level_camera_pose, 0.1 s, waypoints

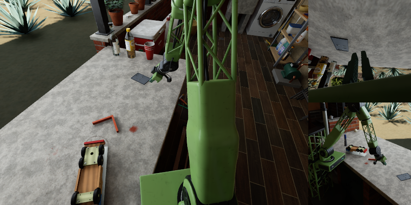R -25 601 744, -48 82 31, -24 22 -95, 11. Base. Head -8 48. Camera 740, 0 74 67, 100 0 0
R494650436452582531476522405011 B500500500 E500500

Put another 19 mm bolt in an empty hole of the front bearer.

R484651457422562507506518402011 B500501500 E505500
